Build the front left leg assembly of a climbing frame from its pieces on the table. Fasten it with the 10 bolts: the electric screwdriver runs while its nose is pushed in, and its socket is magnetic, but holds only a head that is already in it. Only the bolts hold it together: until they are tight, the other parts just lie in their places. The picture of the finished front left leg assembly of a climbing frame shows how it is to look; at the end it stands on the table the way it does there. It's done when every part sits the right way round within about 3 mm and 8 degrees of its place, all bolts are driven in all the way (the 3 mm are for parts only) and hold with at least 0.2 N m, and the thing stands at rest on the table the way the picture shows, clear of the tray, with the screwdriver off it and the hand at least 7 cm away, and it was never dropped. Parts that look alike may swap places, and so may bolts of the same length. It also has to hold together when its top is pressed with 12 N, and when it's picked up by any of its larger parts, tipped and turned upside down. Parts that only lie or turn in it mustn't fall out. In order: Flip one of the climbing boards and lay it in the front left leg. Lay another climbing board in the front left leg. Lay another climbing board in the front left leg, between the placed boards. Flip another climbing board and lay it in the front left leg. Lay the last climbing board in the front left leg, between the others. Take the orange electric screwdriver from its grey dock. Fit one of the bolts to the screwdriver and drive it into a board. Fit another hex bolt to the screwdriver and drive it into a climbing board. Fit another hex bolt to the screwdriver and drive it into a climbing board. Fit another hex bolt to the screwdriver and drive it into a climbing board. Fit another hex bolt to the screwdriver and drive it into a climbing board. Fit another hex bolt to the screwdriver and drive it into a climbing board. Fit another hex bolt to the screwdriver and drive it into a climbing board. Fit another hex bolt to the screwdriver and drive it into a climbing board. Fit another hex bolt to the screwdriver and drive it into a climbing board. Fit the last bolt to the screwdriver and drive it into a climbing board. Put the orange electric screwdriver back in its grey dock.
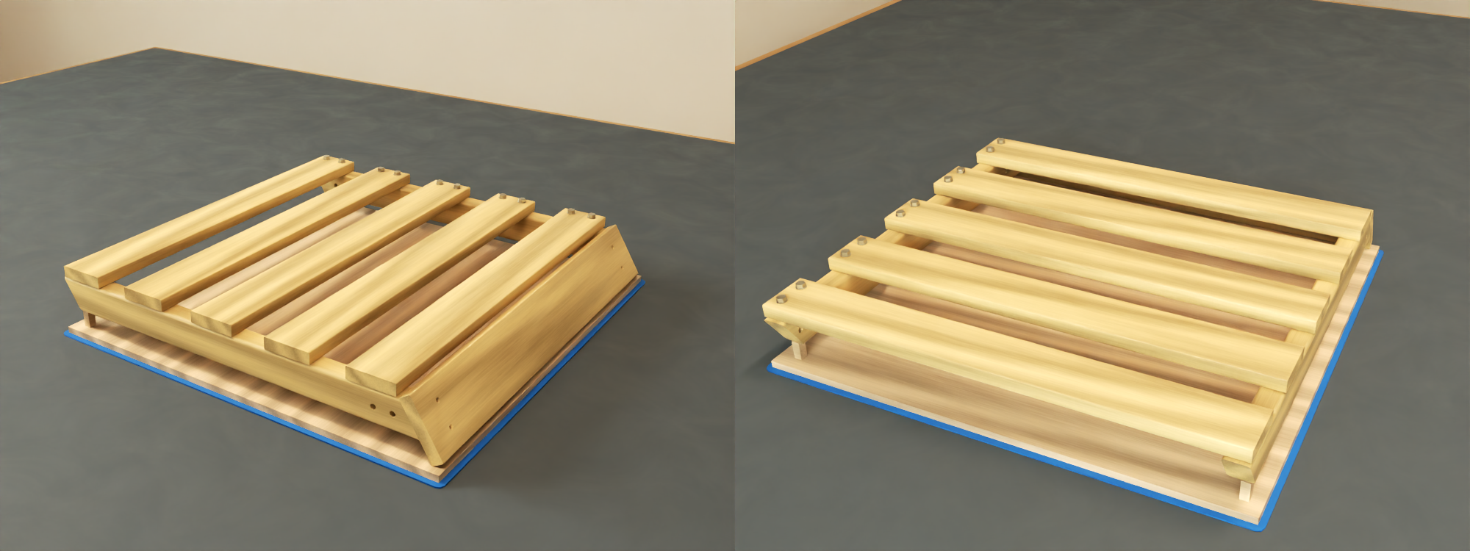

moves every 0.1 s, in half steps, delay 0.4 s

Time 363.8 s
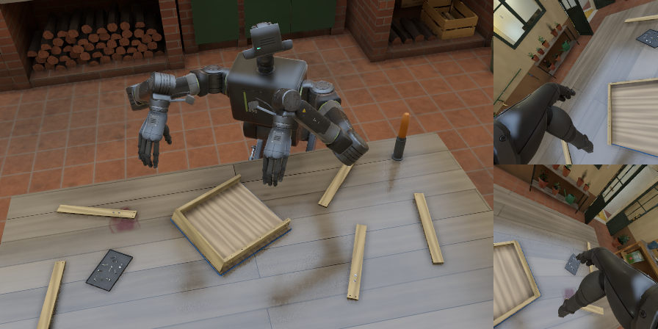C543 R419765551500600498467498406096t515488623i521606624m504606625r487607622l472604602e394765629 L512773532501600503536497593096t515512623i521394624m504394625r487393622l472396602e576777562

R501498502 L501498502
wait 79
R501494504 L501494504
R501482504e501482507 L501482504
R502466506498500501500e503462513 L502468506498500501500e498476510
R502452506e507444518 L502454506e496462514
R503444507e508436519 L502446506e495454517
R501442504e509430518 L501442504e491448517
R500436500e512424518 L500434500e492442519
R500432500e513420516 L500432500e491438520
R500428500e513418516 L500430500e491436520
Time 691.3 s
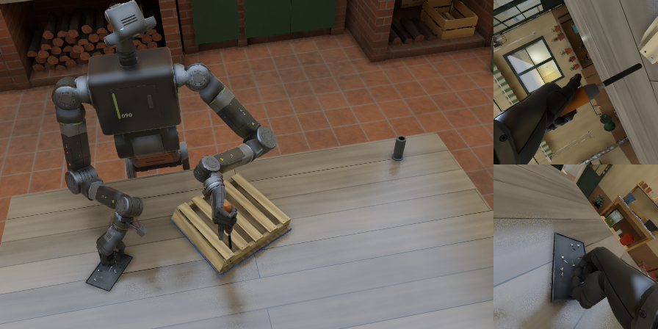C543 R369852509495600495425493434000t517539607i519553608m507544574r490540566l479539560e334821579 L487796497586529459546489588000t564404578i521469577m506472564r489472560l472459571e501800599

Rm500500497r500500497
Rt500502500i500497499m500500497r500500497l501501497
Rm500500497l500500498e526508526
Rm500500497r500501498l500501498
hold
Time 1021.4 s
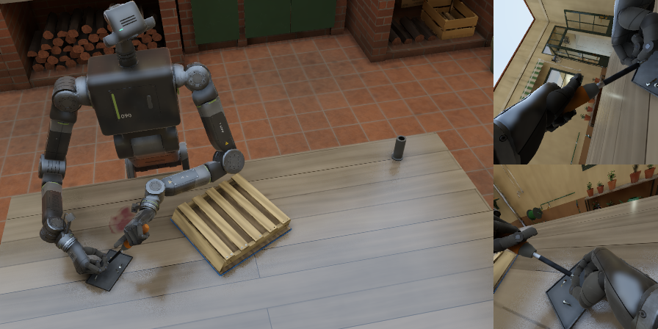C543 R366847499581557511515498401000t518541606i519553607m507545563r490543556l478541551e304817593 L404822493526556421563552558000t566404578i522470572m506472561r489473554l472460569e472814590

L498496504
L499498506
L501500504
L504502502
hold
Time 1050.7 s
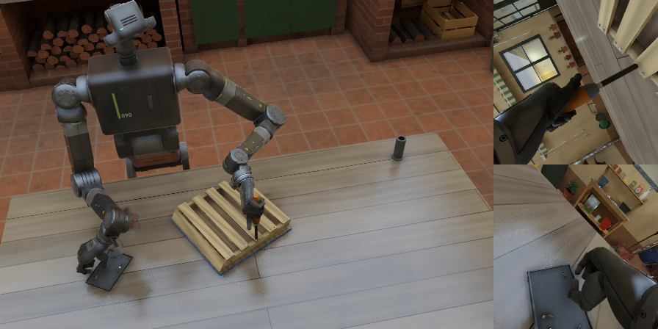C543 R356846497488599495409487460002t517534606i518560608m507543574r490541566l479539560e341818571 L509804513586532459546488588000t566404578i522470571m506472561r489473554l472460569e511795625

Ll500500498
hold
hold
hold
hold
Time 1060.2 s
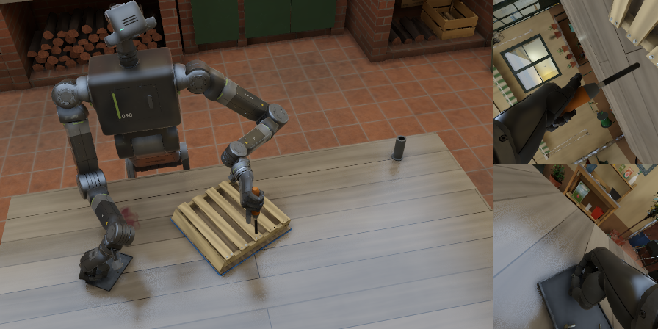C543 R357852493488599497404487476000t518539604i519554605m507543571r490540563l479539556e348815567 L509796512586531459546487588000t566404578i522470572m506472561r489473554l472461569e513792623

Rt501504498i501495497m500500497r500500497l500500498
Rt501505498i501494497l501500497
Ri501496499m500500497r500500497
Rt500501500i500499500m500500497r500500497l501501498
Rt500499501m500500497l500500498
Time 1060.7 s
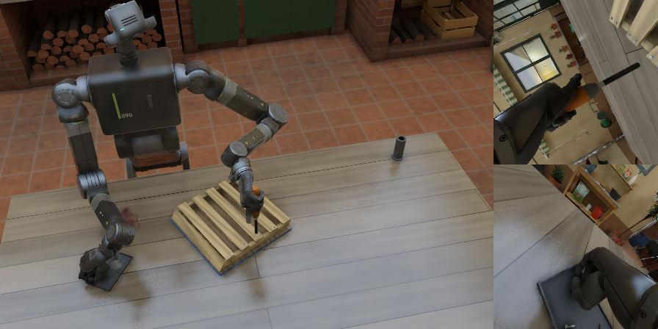C543 R357852493488599496404487476000t517538605i519556607m506544573r490540565l479539559e348815567 L509796512586531459546487588000t566404578i522470572m506472561r489473554l472461569e513792623

Rt499497502i499503501m500500497r500501498l500501498
Rt500499501i500501501m500500501r500501501l500500501
Rt500501500i500498500m500500501r500501501l500500501
Rt500502499i500497499m500501500r500501500l500501500
Rt500503499i500496498m500501498r500501498l500501498
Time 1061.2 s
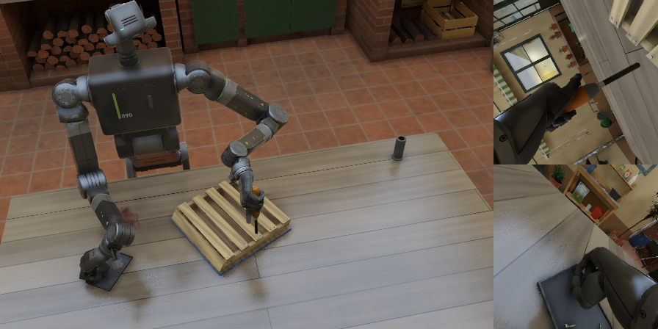C543 R357852493488599496404487476000t518540604i519554606m506543568r490540560l479540555e348815567 L509796512586531459546487588000t566404578i522470572m506472561r489473554l472461569e513792623

Rt501504499i501496498m500500497r500501497
Rm500500497l500501498
Rt500502500i500498499r500501498
Rm500501500
Rm500500501r500499501l501499501
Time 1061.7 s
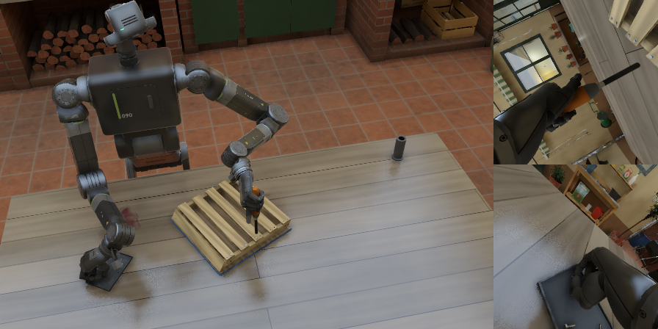C543 R357852493488599496404487476000t518541604i519554607m506544567r490542560l478541554e348815567 L509796512586531459546487588000t566404578i522470572m506472561r489473554l472461569e513792623

Rm500500502
hold
hold
hold
hold
hold
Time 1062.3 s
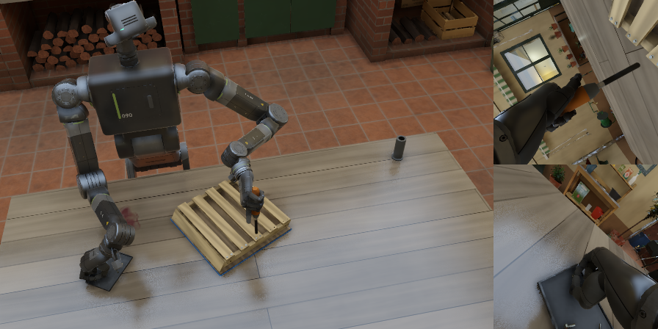C543 R357852493488599496404487476000t518541605i519554607m506544566r490542559l479541553e348815567 L509796512586531459546487588000t566404578i522470572m506472561r489473554l472461569e513792623

Rm500500501r500500501
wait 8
Re522502511
hold
hold
hold
hold
R498502501
hold
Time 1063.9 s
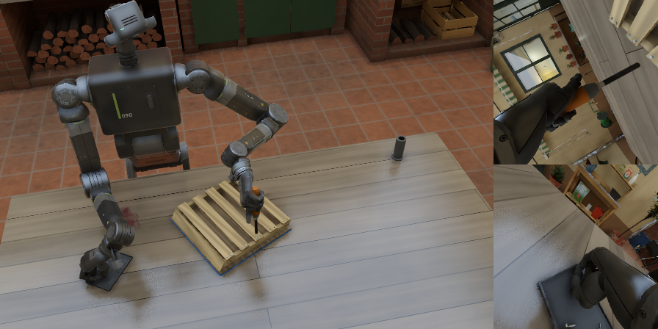C543 R357852493488599496404487476000t518541605i519554607m507544567r490541560l479541554e351816568 L509796512586531459546487588000t566404578i522470572m506472561r489473554l472461569e513792623

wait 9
R498500501
hold
R498502501
hold
hold
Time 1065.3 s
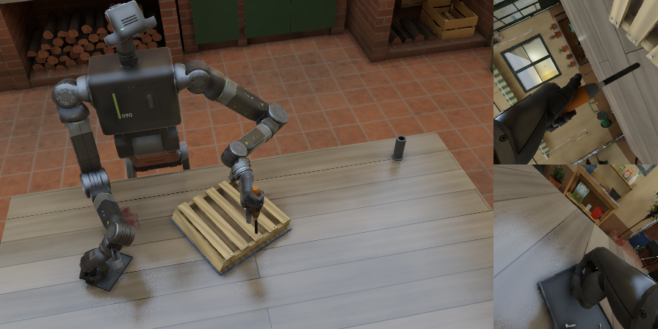C543 R357852493488599496404487476000t518541605i519554607m507544567r490541560l479541554e351816568 L509796512586531459546487588000t566404578i522470572m506472561r489473554l472461569e513792623

hold
hold
Re538502518
hold
hold
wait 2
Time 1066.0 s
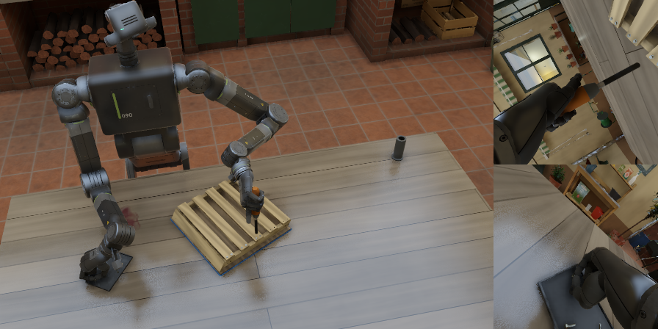C543 R357852493488599496404487476000t518541605i519554607m507544567r490541560l479541554e351816568 L509796512586531459546487588000t566404578i522470572m506472561r489473554l472461569e513792623

hold
hold
hold
hold
hold
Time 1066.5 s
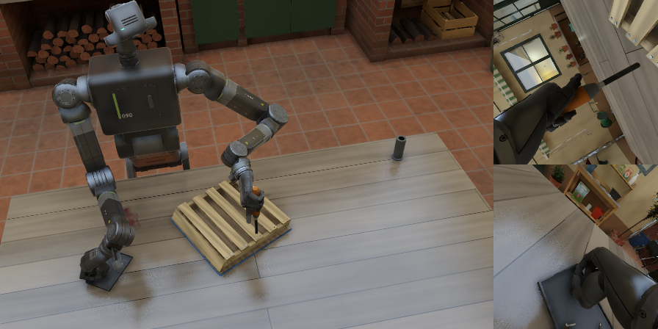C543 R357852493488599496404487476000t518541605i519554607m507544567r490541560l479541554e355816570 L509796512586531459546487588000t566404578i522470572m506472561r489473554l472461569e513792623

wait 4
R497500500
R497496500e491500495 L497494500
R497490500 L494486499
R497484500500496500500t501502499e481500492 L488474497
R500480503502486496500e463504496 L467468491500502503500
R502480506504472489500i501497499e448510503 L442468482499502506500
R505484509505456481500t501503499i501496499m500500499r500501499 L418478474498504510500
R506486511506442475500t501504498i501496498m500500498r500501498l500500499 L403488468494506512500
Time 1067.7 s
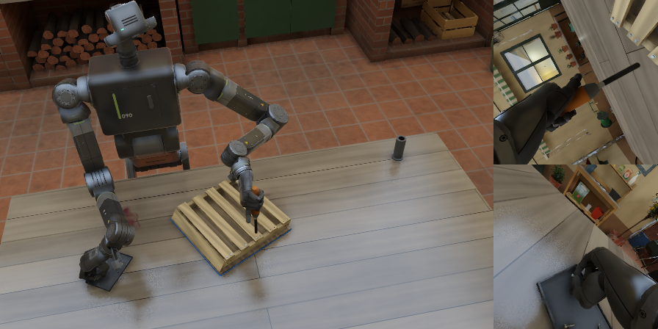C543 R357851493488599497404487476000t518541605i519554607m507544567r490541560l479541554e354816570 L508794512586530459546487588000t566404578i522470572m506472561r489473554l472461569e513792622

R507486512502434473500t501505497i501495497m500500497l500501498e433518538 L395500469494510518500
R507486512499432473500r499501497e407508528 L392506471492512522500
R507488515496434470500m500501498e399502527 L393508478490514526500
R507490515494436467500l500500499 L393510488490514526500
R508494514492440461500 L393510498490514526500
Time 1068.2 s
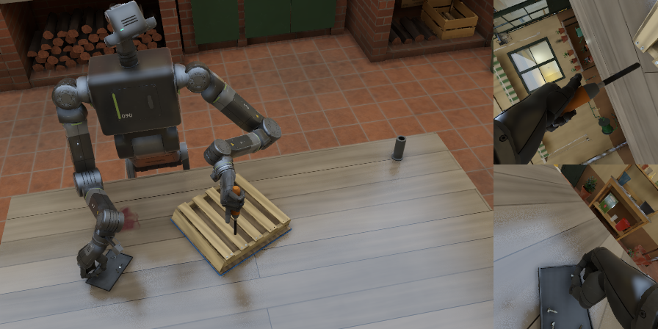C543 R358847494503600498417501444000t518541605i519554607m507544566r490542559l479541553e342819573 L490790506582535455550493586000t566404578i522470572m506472561r489473554l472461569e506799610

R508496514491446453500m500500499 L392510502490514523500
R508500514487452446500i500495498 L390514501490514523500
R510502512487456442500 L388518495490516526500
R510502512482460440500 L392524489490514526500
R512500511481464438500 L392530487490514526500
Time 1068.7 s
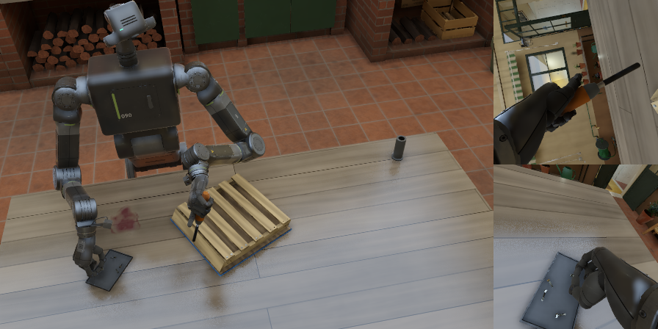C543 R361846496531595503464514408000t519541605i520553607m507545563r489543556l478542551e320820581 L463793502567547443559512580000t566404578i522470572m506472561r489473554l472461569e491809602

R508502509480474447500t500506497 L398538487490516526500
R504502505483482457500 L408548487491516527500
R503502503489490473500 L415556483491516527500e463514517
R503500500494496487500 L417560482490514526500e472508507
R503500500498498494500 L427556482491512520500
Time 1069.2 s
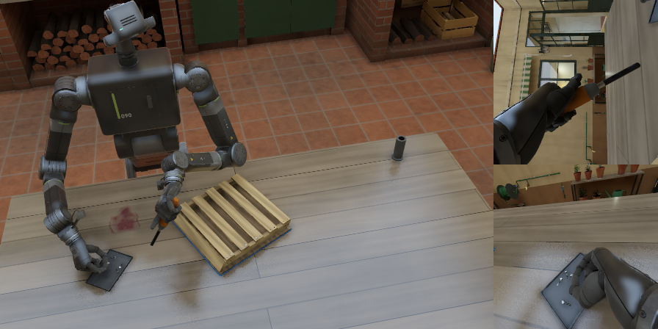C543 R366847499571570510507507401000t518541606i519553607m507545563r489543556l478542551e305817591 L434800499548554431564532570000t566404578i522470571m506472561r489473554l472461569e474818602

L435554486494510515500
L453538489498506510500
L469524494
L488508497
L498504501
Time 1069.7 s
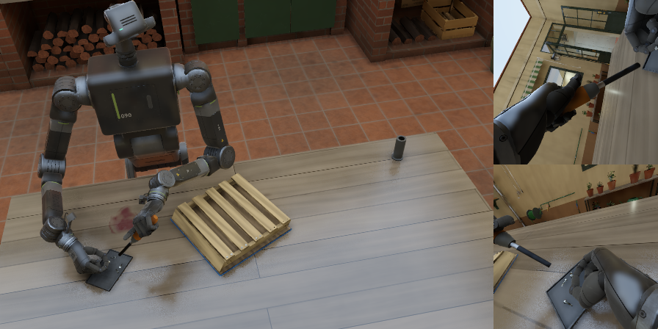C543 R367847499581557511514498401000t518541606i519553608m507545563r489543556l478542551e304817593 L411815495528556422563550559000t566404578i522470571m506472561r489473554l472461569e462822606

hold
L503498500
R500498500
hold
Le515496490
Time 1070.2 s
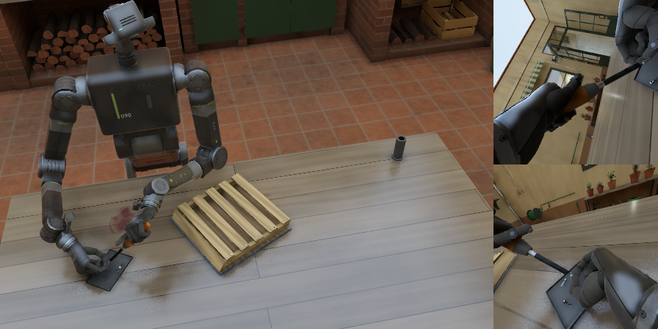C543 R367847499581557511514498401000t518541606i519553608m507545563r489543556l478542551e304817593 L405820493526556421563552558000t566404578i522470571m506472561r489473554l472461569e455823608

Le539490472
R503498500 Le557482457
Le562474450
Le557468447
L502498499501500502500e553464445
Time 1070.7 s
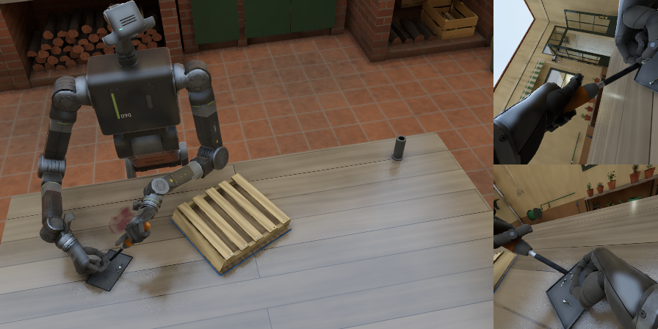C543 R366847499581557511514498401000t518541606i519553608m507545563r489543556l478542551e304817593 L405820494526556421563552558000t566404578i522470571m506472561r489473554l472461569e456823607

Le549462446
hold
hold
Le505496496
L503496503
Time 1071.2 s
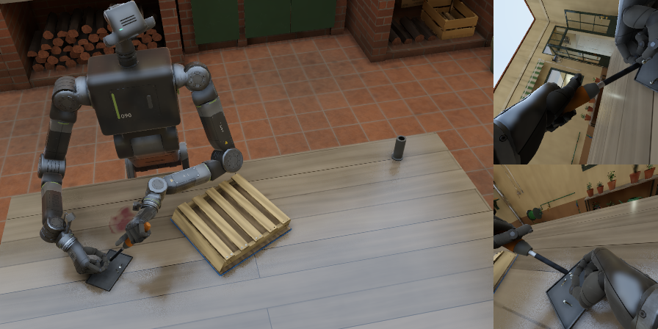C543 R367847499581557511514498401000t518541606i519553608m507545563r489543556l478542551e304817593 L405820493526556421563552558000t566404578i522470571m506472561r489473554l472461569e470816595

hold
hold
hold
hold
hold
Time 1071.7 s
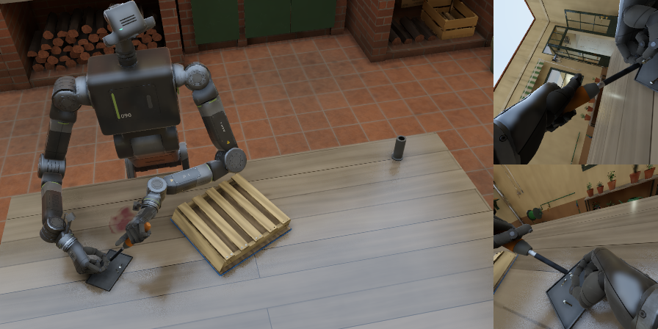C543 R367847499581557511514498401000t518541606i519553608m507545563r489543556l478542551e304817593 L406820493525556421563552558000t566404578i522470571m506472561r489473554l472461569e474813590

hold
Rt500506496
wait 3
Rt501506496
hold
hold
Ri501496498
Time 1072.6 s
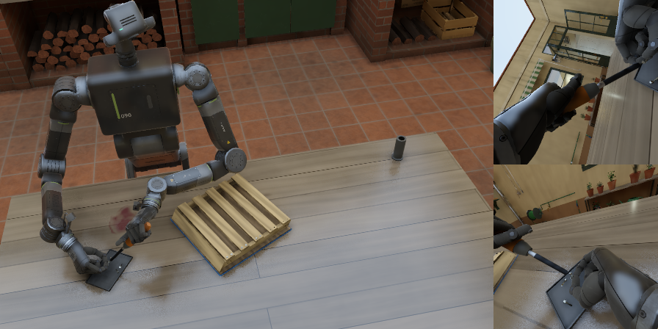C543 R367847499581557511514498401000t518541606i519553608m507545563r489543556l478542551e304817593 L406820493525556421563552558000t566404578i522470571m506472561r489473554l472461569e474813590

hold
hold
hold
hold
hold
hold
